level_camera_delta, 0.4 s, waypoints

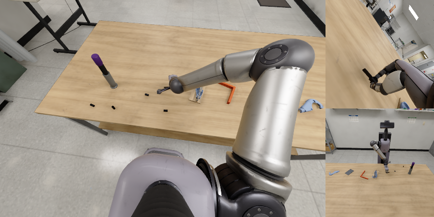R 49 534 412, 1 99 15, -5 -15 99, 7, tips 12 25 105, 13 49 105, 6 38 53, -9 36 47. Base. Head 8 64. Camera 572, 0 90 44, 100 0 0

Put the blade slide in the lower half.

R553491504495441495493t502513497i502488496m500500500r500500500 B500500500
